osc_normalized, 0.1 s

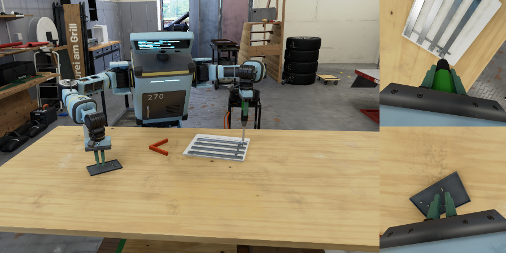R 557 -381 38, 0 0 -100, -4 -100 0, 12. L 485 354 190, -1 -1 -100, -98 20 1, 33. Base. Camera 1881 -287 681, -91 23 -35, 25 97 -2

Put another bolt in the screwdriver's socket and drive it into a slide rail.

[0.002, -0.003, -0.003, 0.000, 0.000, 0.000, 0.78, 0.002, 0.001, -0.008, 0.000, 0.000, 0.000, 1.00, 0.000, 0.000, 0.000]
